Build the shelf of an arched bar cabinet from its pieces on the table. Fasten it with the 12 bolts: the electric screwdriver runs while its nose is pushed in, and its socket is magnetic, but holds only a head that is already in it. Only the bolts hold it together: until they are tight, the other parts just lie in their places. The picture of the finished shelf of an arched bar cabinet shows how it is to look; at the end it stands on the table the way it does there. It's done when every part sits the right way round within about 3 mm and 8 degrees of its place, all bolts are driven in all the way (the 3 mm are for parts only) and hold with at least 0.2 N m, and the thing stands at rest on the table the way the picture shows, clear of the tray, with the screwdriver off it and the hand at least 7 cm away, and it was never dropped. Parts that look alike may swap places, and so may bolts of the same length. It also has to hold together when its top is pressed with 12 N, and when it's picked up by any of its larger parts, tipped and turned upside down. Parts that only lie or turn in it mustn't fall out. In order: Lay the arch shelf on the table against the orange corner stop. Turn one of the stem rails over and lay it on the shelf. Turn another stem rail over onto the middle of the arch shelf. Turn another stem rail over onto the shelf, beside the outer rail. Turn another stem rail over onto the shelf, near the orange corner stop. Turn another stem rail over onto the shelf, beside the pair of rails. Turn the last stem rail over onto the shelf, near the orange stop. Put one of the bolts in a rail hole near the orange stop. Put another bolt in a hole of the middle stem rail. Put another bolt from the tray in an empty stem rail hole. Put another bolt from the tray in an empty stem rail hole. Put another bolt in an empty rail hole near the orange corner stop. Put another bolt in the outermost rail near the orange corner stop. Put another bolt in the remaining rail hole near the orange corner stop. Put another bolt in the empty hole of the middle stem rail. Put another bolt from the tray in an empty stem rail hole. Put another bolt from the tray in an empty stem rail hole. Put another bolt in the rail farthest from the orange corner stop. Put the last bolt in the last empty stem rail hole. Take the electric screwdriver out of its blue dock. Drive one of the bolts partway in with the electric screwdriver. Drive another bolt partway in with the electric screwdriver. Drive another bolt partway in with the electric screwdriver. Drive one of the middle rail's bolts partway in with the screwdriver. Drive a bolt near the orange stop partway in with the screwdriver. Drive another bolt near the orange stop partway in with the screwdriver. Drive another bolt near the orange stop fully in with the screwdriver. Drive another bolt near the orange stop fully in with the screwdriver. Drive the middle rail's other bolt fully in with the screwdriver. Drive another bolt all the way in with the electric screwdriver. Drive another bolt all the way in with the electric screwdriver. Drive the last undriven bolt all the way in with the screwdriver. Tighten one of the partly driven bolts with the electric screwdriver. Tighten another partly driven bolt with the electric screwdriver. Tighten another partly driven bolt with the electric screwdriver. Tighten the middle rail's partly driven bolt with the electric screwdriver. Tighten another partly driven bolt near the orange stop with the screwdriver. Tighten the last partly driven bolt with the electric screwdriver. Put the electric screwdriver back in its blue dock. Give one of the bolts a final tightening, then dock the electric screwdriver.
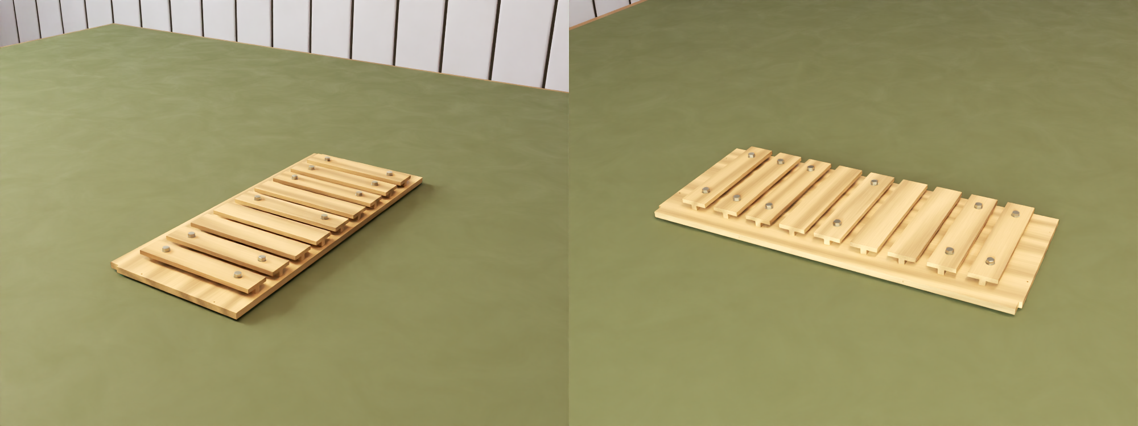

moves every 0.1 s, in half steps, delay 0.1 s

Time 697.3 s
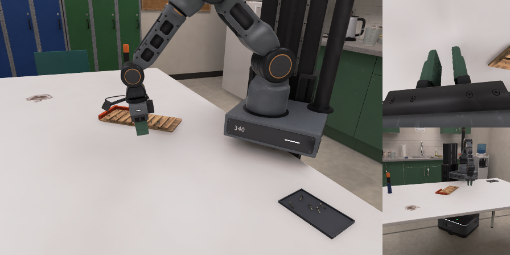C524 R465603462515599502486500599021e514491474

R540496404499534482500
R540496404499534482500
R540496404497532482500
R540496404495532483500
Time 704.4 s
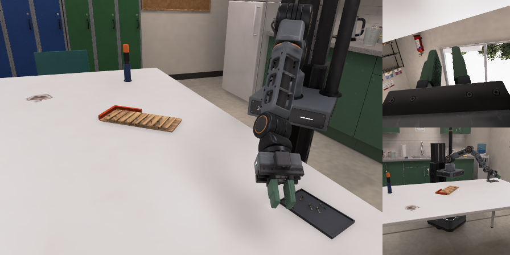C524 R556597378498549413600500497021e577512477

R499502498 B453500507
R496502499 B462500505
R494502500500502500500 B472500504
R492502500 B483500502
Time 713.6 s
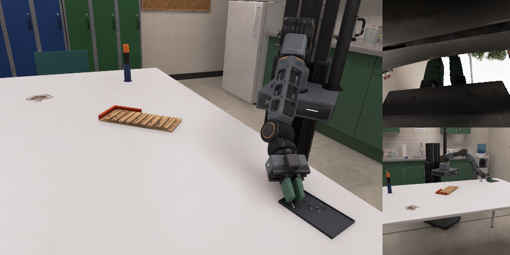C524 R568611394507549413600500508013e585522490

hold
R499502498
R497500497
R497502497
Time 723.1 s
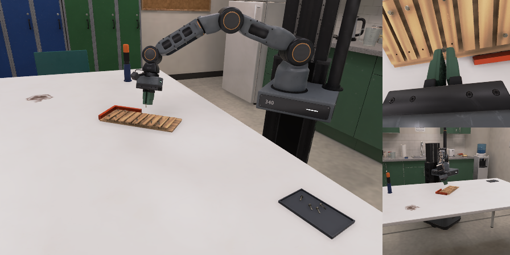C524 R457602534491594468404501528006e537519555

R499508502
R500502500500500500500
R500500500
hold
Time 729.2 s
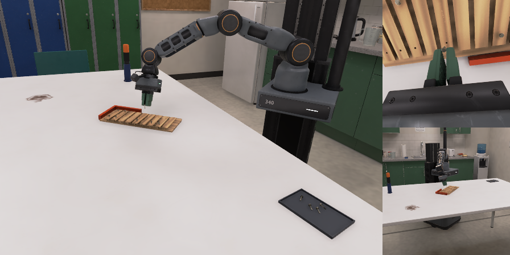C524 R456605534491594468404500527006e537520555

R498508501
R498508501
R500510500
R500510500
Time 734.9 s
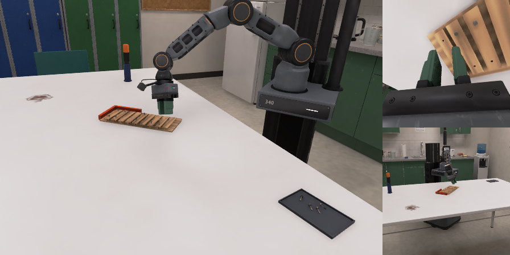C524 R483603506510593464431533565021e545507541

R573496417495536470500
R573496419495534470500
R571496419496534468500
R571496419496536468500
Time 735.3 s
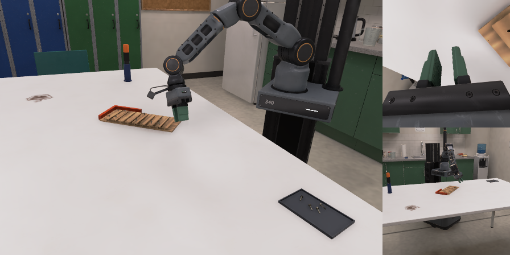C524 R499602488520588457460547578021e550504534

R571496419495536470500
R569496418495534470500
R567494419495534470500
R566494417495536470500
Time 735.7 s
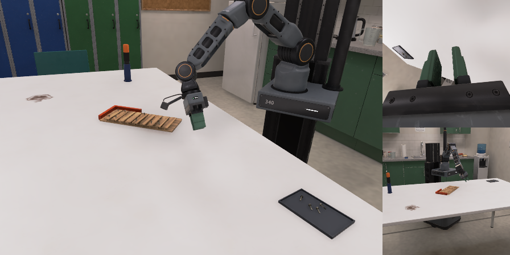C524 R514601470527581448494555583021e555502526

R567496419495536470500
R567498419495536470500
R565498419495536470500
R565496419497534470500
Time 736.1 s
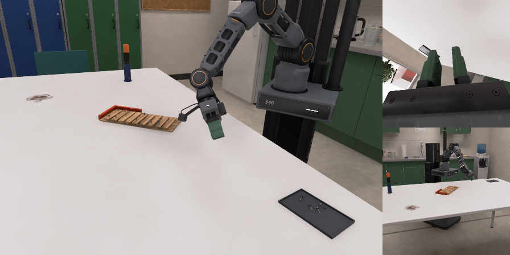C524 R529600453529573438529555578021e561502519

R565498419497534470500
R566498421495536470500
R564498422496536472500
R564498422496536472500
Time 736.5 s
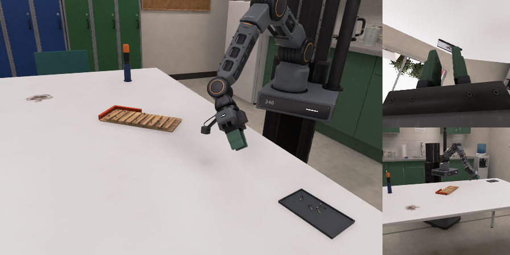C524 R543600435527565429560546565021e568503510

R564502422495536470500
R563506424495536470500
R562508422496536472500
R561510420496536472500
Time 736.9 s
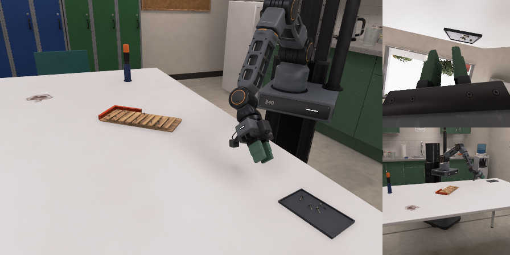C524 R557600418521557421584531544021e576506502

R559512421496536472500
R558512424496534472500
R555510429496532472500
R548512439497528476500
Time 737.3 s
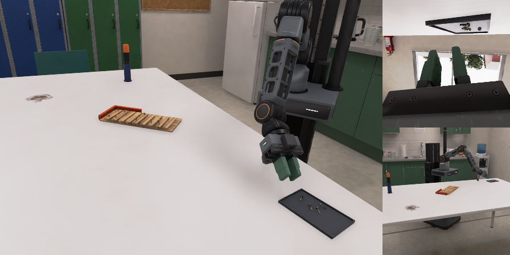C524 R570603402511552415597511520021e586512493

R536514455497522484500
R523516472497514490500
R510518486499508496500
R502516493
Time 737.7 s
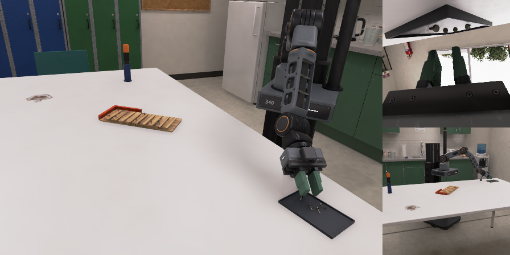C524 R577606393505549413600500506021e591517490

R499508498500500500500
hold
hold
hold
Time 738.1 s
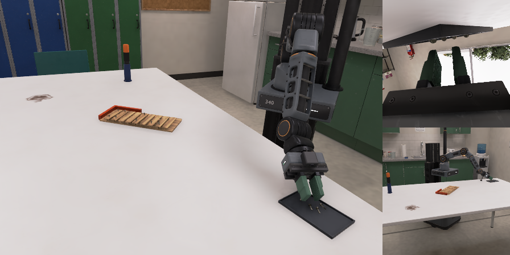C524 R578608393505549413600500505021e591518489

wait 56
R500502500500502500492
R502504499500504500500
R502506499500506500500
R502508499500510500500
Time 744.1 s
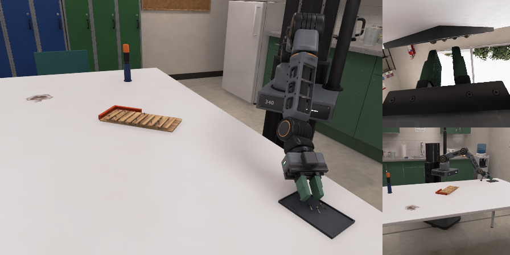C524 R578608393503549413600500503014e591519489

R502510499500510500500
R504508501500506500500
R502508499
R500508500
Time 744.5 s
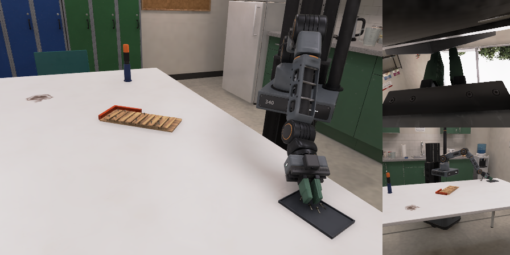C524 R578610393498549413600500498013e593520488

R498506501
R498504501
hold
hold
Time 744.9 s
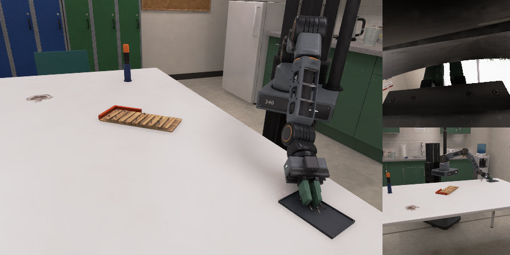C524 R578611393498549413600500498013e593521488

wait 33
R500500500500500500487
hold
hold
hold
hold
hold
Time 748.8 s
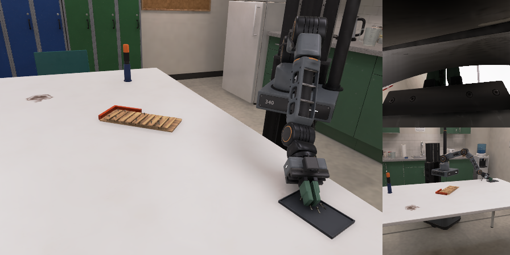C524 R578611393498549413600500498006e593521488

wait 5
R500494500
R500484500
R500478500
R500476500
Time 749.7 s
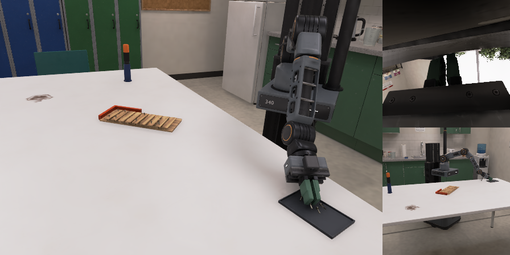C524 R578609393498549413600500498006e593519489

R495482506501498502500
R491488513501494504500
R479490527501486510500
R467488544501478518500
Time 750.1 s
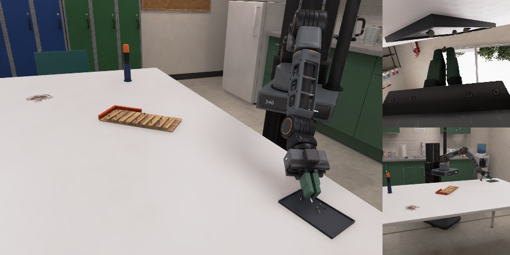C524 R577606395500550413600502501006e591515491

R456482560503472524500
R448478570504466528500
R444480578505462530500
R443484580506462532500
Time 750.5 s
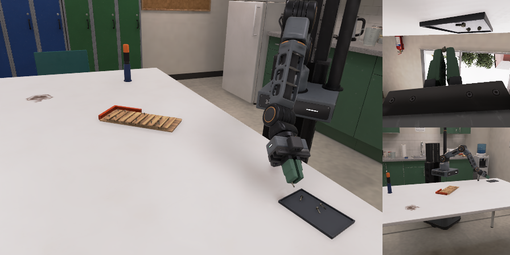C524 R567602408509553415595521523006e582507498

R444486578506462532500
R444490578506460532500
R441496579506460532500
R441500579506462532500
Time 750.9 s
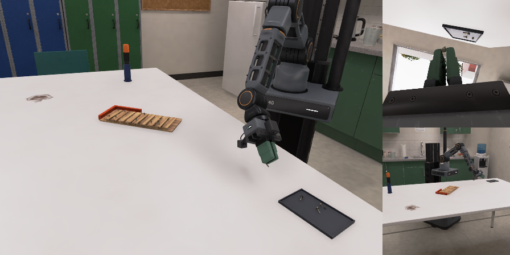C524 R555599425519559422577541550006e573501508

R441502579506462532500
R443500580506462532500
R441500581506460532500
R441500581506460534500
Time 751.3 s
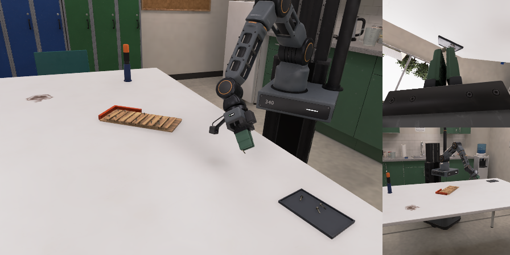C524 R542599443525567430548554569006e566499516

R439502580506462534500
R439502580506462532500
R439504580506460532500
R441504579506460532500
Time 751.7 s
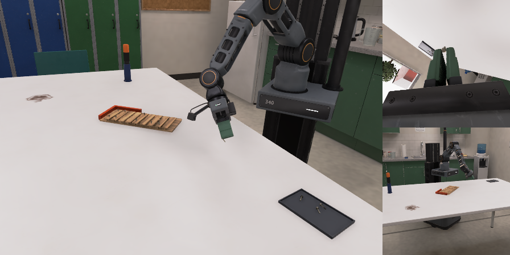C524 R529599460526576441512559580006e560498524

R439502580506462534500
R439502581506462534500
R439502581506462532500
R439502580506462532500
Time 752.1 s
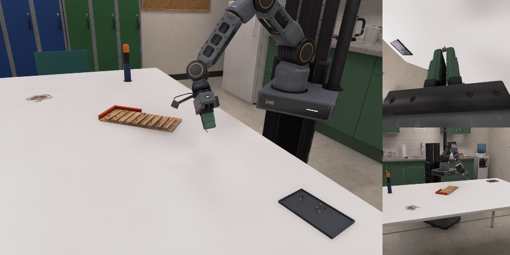C524 R516600478522584451474554580006e556497532

R437502580506460534500
R437504580506460534500
R439504580506462534500
R437502582506462534500
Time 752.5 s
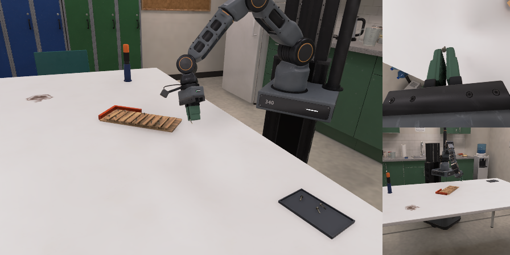C524 R503601496514591460440540569006e553497539

R437502582506462532500
R439504580506462532500
R438504578506462532500
R440502577506462532500
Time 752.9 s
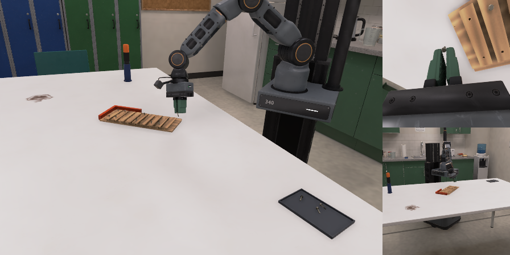C524 R489601514502594466415520550006e550498546

R449500566504468528500
R460502552503476522500
R475506533502484514500
R488514516502492508500
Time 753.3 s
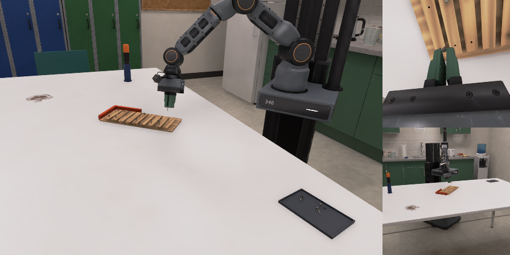C524 R479602527492594468405502530006e547500552

R495512506
hold
hold
hold
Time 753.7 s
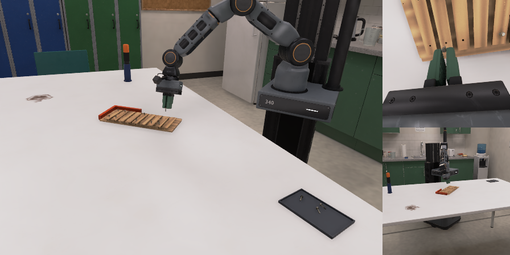C524 R478604528491594468404500528006e547501552

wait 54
R500502500
R500504500
R500508500
R500510500
R499510498
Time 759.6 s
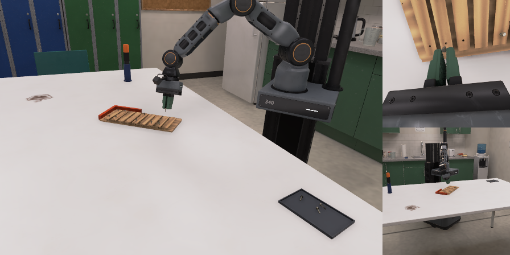C524 R478605528491594468404500528006e546502552

R499508498
R500508500
R500508500
R500508500
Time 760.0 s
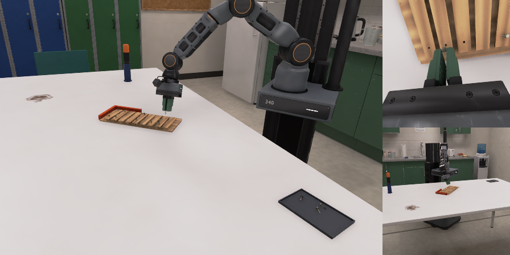C524 R478607528491594468404500528006e545503552

R500510500
R500510500
R500510500
R500508500
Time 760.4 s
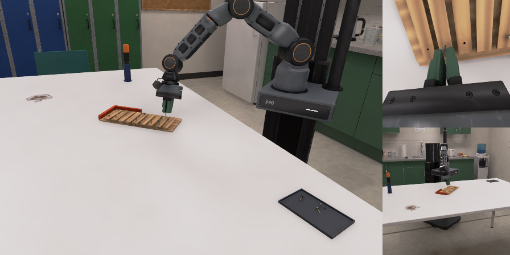C524 R478609528491594468404500528006e545504552

R502506499
R502504499
R500504500
R498506501
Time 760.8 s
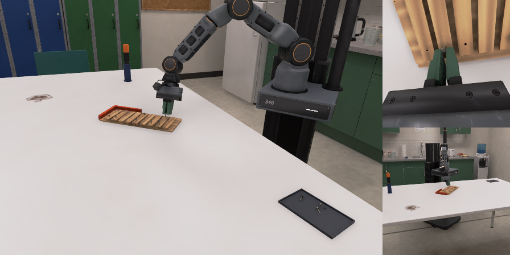C524 R478610528491594468404500528006e544505551

hold
R500504500
R502504499
R500500500
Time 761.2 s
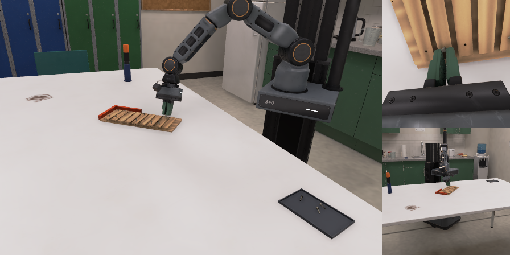C524 R478611528490594468404500528006e544505552

hold
hold
hold
hold
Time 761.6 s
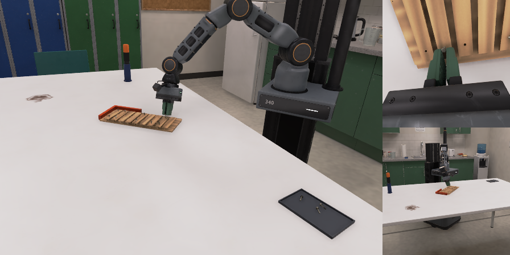C524 R478611528491594468404500528006e544505551

hold
hold
hold
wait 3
R502502501
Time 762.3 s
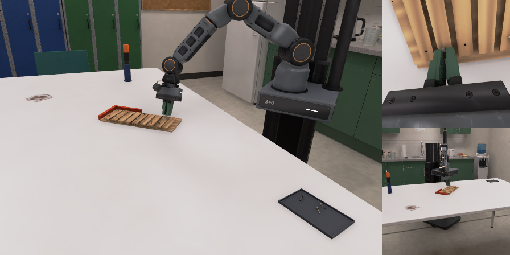C524 R478611528491594468404500528006e544505551

hold
R501502502
R499502502
R498500501
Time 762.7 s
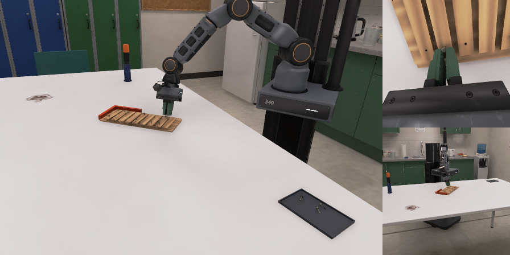C524 R478611528491594468404500528006e544505552

R498500499
R499500496
hold
R501500498
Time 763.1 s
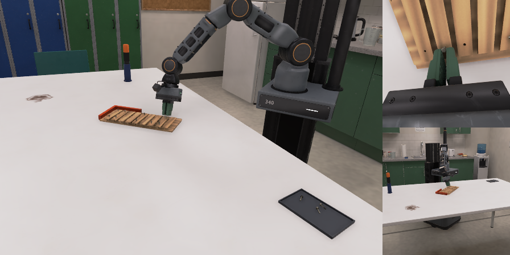C524 R478611528491594468404500528006e544506551

R503500497
R504500499
R502500501
R501500504
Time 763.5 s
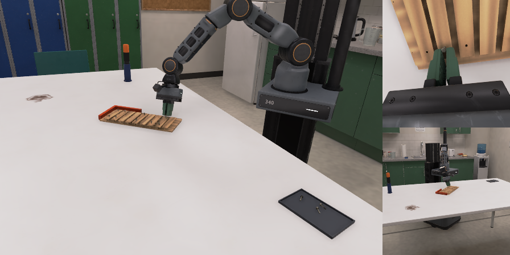C524 R479611528491594468404500528006e544505551

R499498504
hold
R496500501
R498502499
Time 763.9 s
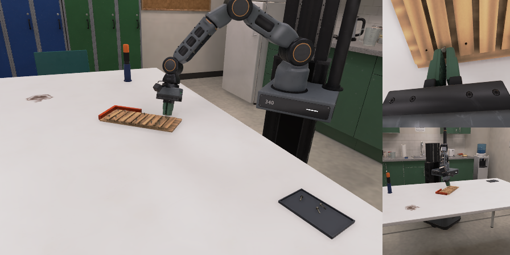C524 R478611528491594468404500528006e544505552

R499504498
R501504498
R502504499
hold
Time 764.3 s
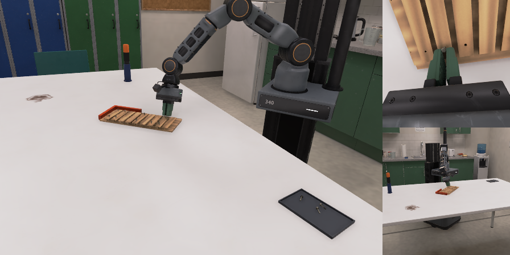C524 R478612528491594468404500528006e544506551

hold
hold
hold
hold
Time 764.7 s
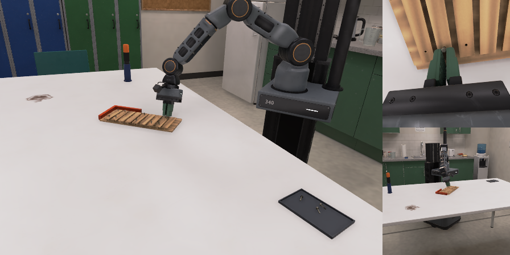C524 R478612528491594468404500528006e544506551

hold
hold
hold
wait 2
R500500500500500500514
